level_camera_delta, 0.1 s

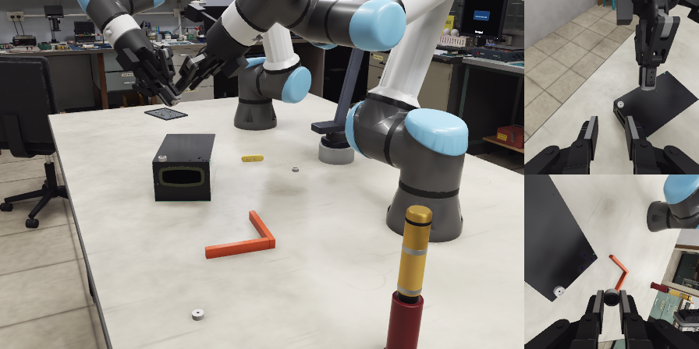R -202 231 1075, 61 72 -33, 62 -70 -35, 17. L -137 182 964, -64 67 37, 50 0 87, 30. Camera 471, 0 36 93, 100 -1 0

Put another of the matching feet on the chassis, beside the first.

R516526491513501525483 L496516449486500476500
